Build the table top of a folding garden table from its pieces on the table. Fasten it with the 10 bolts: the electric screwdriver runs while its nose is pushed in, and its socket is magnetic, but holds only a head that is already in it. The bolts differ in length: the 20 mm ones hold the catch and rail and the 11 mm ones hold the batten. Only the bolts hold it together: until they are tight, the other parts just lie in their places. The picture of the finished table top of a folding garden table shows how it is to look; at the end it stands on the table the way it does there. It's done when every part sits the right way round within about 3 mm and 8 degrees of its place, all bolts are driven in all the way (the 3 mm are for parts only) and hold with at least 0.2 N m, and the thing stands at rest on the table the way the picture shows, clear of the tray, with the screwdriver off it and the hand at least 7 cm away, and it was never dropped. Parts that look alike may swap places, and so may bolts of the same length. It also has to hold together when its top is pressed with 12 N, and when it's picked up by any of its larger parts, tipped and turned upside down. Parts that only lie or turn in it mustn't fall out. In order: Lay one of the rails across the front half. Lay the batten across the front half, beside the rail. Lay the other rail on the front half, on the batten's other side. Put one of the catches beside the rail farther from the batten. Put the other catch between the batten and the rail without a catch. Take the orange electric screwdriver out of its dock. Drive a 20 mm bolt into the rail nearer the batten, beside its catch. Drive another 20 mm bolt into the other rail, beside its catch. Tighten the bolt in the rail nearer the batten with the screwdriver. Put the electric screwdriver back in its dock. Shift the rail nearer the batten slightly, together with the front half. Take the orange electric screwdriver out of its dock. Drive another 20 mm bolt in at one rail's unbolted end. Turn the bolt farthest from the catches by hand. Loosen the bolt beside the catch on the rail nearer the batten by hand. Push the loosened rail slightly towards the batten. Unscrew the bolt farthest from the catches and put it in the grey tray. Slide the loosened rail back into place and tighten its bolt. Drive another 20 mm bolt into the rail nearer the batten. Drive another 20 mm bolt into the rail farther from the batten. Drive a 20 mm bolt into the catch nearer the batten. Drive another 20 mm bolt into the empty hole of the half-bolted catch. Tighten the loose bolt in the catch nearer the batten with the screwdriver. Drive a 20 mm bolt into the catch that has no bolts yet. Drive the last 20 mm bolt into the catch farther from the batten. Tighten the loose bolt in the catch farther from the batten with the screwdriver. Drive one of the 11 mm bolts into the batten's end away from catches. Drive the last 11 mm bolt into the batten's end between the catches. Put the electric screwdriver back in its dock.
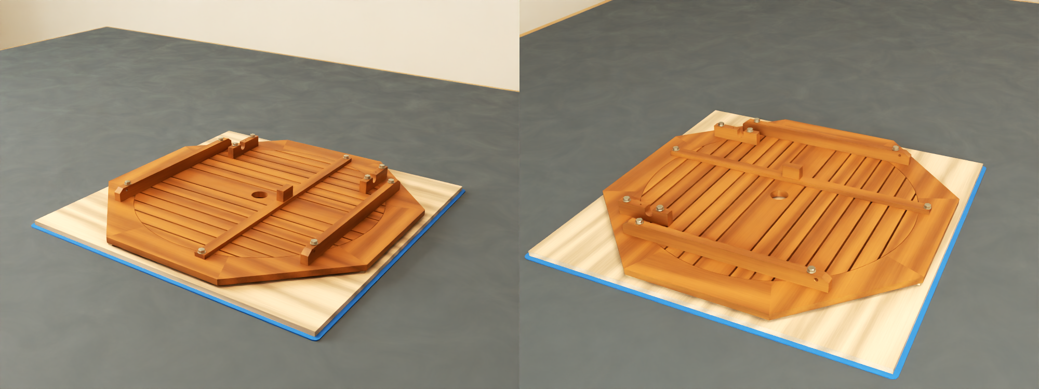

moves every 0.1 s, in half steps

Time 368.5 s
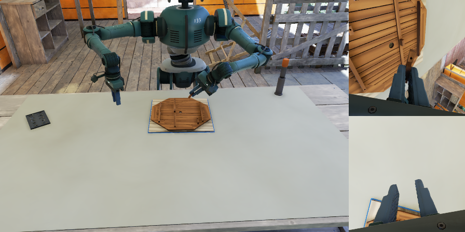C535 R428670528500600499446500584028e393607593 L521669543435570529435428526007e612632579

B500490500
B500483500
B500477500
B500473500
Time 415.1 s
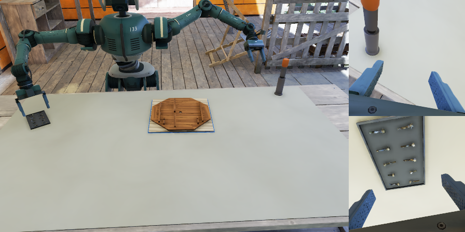C535 R321689539521594474578500562108e293620624 L627656624522566428408489462075e545594679

L593500517497466478500
L580506502499472482500
L559510487499482488500
L537512478500492494500
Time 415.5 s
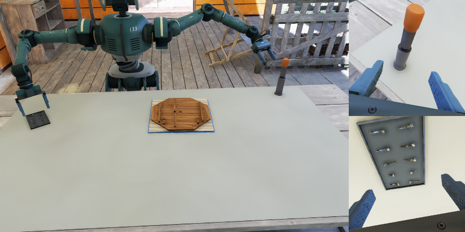C535 R321689539521594474578500562108e293620624 L642658624541561433415498447075e549599677

L519510479
L509504486500500498500
L504500494
hold
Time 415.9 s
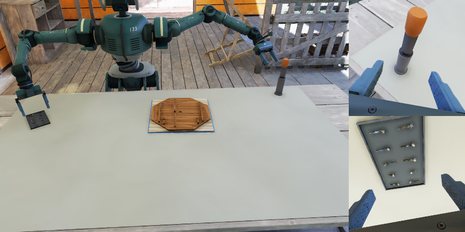C535 R321689539521594474578500562108e293620624 L644658622542561433416499446075e551601674

hold
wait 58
L500500500500500500477
L504504496
L508510490
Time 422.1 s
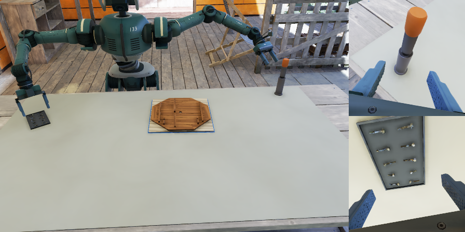C535 R321689539521594474578500562108e293620624 L645659621542561433416499446064e551601674

L515522479
L526530469
L530534461
L530532459
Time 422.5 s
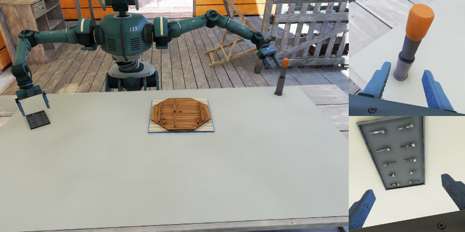C535 R321689539521594474578500562108e293620624 L649665615542561433416499446052e556608666

L528528459
L526520461
L522512465
L521506471502500502500
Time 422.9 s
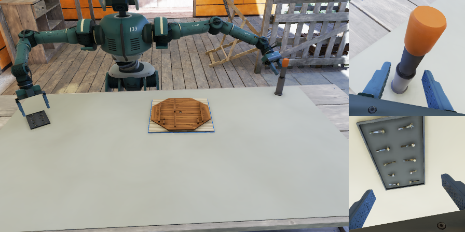C535 R321689539521594474578500562108e293620624 L655669606542561433415499447052e560615655

L517504479
L511502483
hold
L502500498
